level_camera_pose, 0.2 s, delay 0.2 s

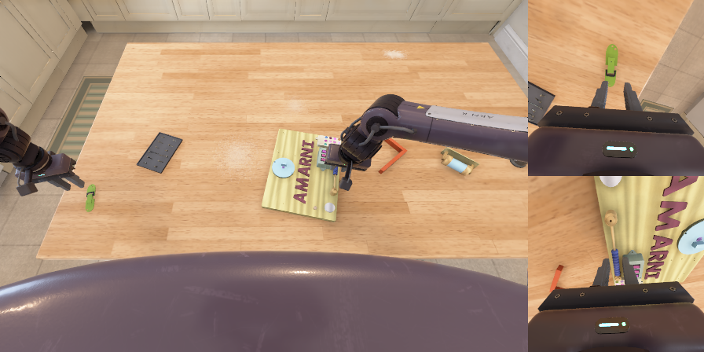R 230 633 364, 5 97 25, -98 0 21, 23. L -568 637 306, 0 100 0, -97 0 -24, 29. Base. Head 0 62. Camera 701, 0 88 47, 100 0 0
R557658341505597525402500521023 L358659326500600500403500476029 B500500500 E500500

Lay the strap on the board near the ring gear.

L358660326500600499403500476029 E500499
